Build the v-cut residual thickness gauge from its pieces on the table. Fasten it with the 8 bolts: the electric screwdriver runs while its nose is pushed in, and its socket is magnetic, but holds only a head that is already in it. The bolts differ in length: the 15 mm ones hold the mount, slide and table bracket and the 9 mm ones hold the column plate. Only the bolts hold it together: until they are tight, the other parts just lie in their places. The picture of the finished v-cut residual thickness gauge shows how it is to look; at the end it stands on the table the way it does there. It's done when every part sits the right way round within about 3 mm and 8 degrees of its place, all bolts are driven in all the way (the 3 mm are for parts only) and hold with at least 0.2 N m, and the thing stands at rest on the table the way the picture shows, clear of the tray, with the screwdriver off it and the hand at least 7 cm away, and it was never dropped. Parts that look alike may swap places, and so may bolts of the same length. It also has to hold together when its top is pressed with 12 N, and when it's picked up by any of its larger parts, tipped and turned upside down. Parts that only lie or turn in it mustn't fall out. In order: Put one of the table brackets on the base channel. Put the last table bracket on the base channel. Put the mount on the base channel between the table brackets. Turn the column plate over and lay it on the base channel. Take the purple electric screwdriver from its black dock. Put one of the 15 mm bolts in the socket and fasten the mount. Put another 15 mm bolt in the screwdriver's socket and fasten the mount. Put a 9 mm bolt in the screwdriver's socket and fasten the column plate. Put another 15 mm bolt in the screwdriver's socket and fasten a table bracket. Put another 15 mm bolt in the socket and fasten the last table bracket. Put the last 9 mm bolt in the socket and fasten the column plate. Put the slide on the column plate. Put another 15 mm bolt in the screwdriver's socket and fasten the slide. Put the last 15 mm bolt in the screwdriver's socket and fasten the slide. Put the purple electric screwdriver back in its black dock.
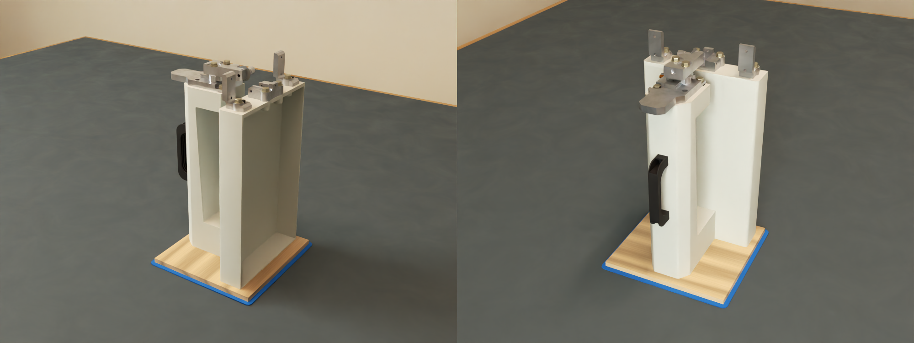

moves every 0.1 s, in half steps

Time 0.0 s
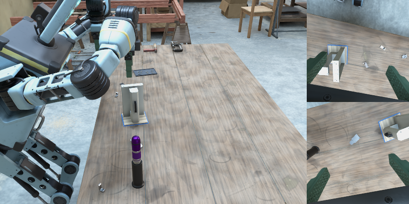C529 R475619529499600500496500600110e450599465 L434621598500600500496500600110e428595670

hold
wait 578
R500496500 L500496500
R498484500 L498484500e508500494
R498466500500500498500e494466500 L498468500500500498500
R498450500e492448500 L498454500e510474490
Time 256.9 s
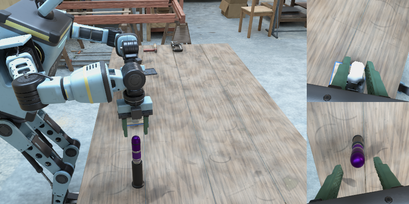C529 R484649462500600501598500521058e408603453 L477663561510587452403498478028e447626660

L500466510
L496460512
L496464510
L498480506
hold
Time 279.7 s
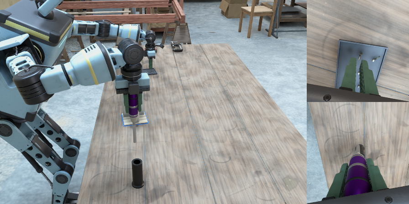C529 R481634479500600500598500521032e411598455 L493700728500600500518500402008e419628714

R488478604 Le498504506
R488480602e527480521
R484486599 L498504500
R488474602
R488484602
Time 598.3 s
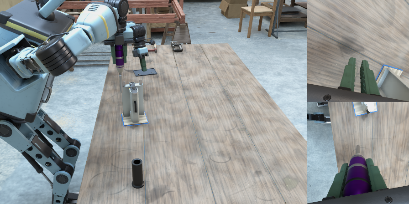C529 R466612532499600502598500522032e425581471 L486669645517597480542474413011e425632708

L518532597484412511500
L516532599484412511500
L516532601484414511500
L518532599482416511500e455500534
L518530597480416511503
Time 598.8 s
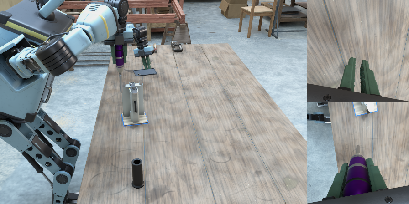C529 R466612532499600502598500522032e425581471 L491678671523595479593472476011e412634718

L518530599480418511500
L516532601480422511495
L518532603480424511500
L518532601480428511500
L518532601480432509500
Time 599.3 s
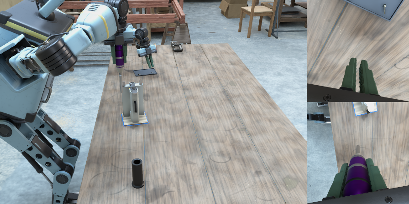C529 R466612532499600502598500522032e425581471 L495685696527594478590484541007e405635723

L516530599482436509500
L514536591484444509500
L513544577486454507500
L508546550490468504500
L503540524494482502500
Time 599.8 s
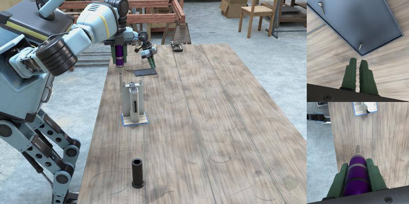C529 R466612532499600502598500522032e425581471 L499697718531592478560499580007e406638721

L500524506498492500500
hold
hold
L500500500
hold
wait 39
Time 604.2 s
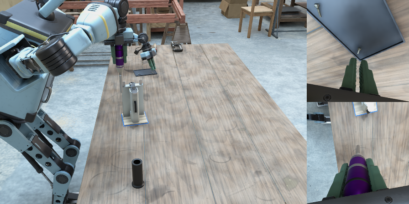C529 R466612532499600502598500522032e425581471 L499699718531592478558500581007e406639721

R500498508
R501498526
R500498552
R499498578
R500498598
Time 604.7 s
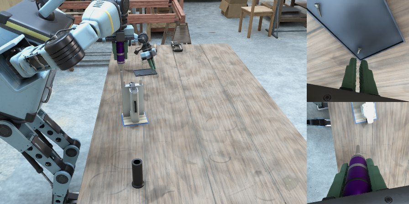C529 R466612542499600501598500522032e430579477 L499699718531592478558500581007e406639721

R500496606
R499496608
R500496606e535476584
R500498606
R503498608
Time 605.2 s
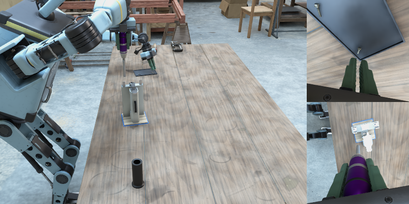C529 R466611574499600501598501522032e441574499 L499699718531592478558500581007e406639721

R506500606
R504500598
R503500580e507490574
R501498560
R500498538
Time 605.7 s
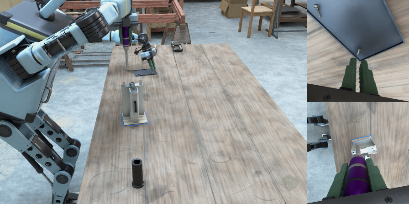C529 R467611596499600501598501522032e445572521 L499699718531592478558500581007e406640721

R499498516
hold
hold
L500500500
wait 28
L500502500
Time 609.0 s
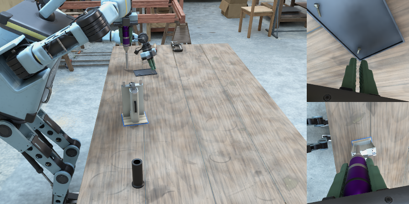C529 R467611597499600501598501522032e445572523 L499699718531592478558500581007e406639721

L498508500
L498512498
L498512498
L500510498
L500510500
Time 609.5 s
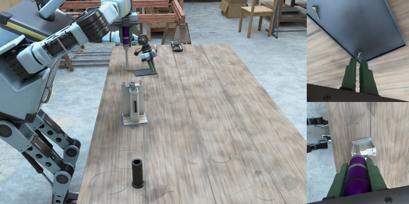C529 R467611597499600501598501522032e445572523 L499701718531592478558500581007e406640721

L498512500
L498512500
L500512500
L500512500
L500512500
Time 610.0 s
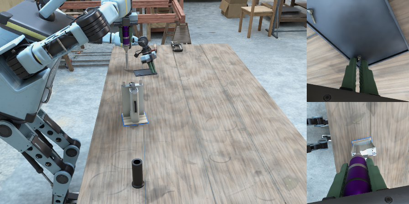C529 R467611597499600501598501522032e445572523 L499705718531592478558500581007e406642720

L500510500
L500500500
hold
hold
hold
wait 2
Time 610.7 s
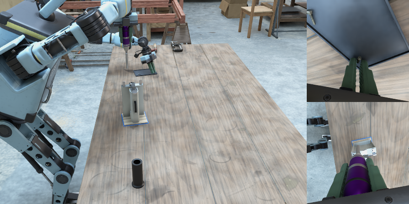C529 R467611597499600501598501522032e445572523 L498705718531592478558500581008e406642720

L500500500
hold
hold
L500500500500500500492
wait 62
L500496500500500500508
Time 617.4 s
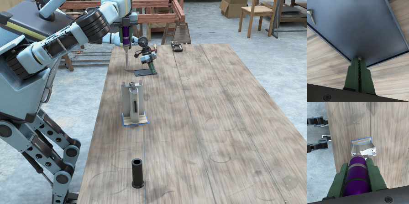C529 R467611597499600501598501522032e445572523 L498705718531592478558500581002e406642720

L500488500
L500484502504500506500
L498490504511500516500
L498498506517500525500
L498502506521500529500
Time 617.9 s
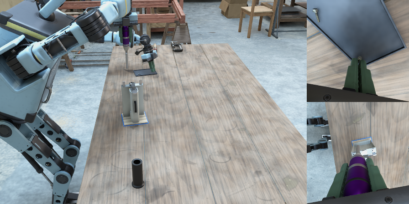C529 R467611597499600501598500522032e445572523 L498703718522596484558500581002e410640718

L498504508523500529500
L498506508521500527500
L498506508517500523500
L498508504509500512500
L498510502
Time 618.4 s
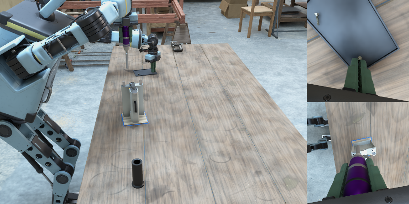C529 R467611596499600501598501522032e445572523 L498704720501600500558500581002e422637709

L494512504
L496510504
L496510502500500500508
hold
hold
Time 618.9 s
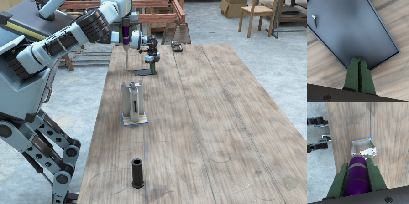C529 R467611596499600501598500522032e445572523 L497706721501600500558500581002e421638709

L498498500
L498484500
L498470494498504498500
L495462478494514496500
L490460456490530492500
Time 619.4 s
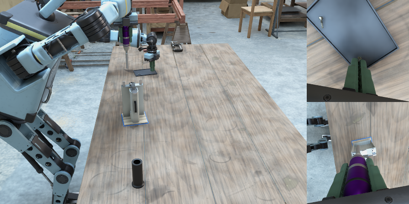C529 R467611597499600501598501522032e445572523 L496701719502600498562500578002e419637712

L483456431487546485500
L478450413483560479500
L474448403481568475500
L474448401483574469500
L476452403486576463500
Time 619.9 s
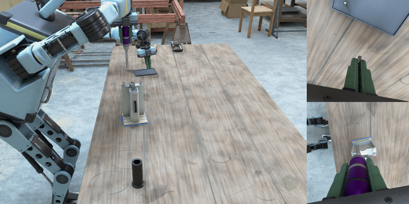C529 R467611597499600501598501522032e445572523 L491688696516597481593491535002e406635722

L476452405488576459500
L476452409490572458500
L474452413492570454500
L476454415496570448500
L477454417498568444500
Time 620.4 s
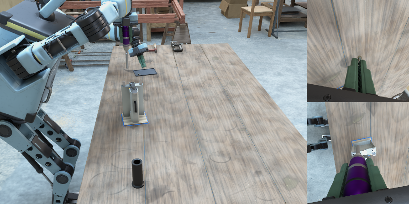C529 R467611597499600501598501522032e445572523 L484675672534584458584453473002e395634728

L480454415500564442500
L481454417503560440500
L481456417507556436500e486498505
L479456417509552434500
L478454415509550430500
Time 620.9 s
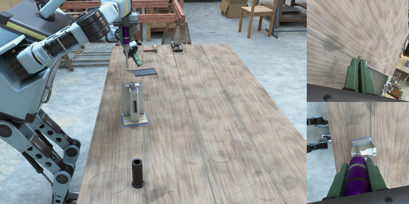C529 R467612597499600501598501522032e445572523 L478663650548563439522424438002e391634730

L474458413511546428500
L474460411513540426500
L472464407515536427500
L470470403517532425500
L468478401517528425500
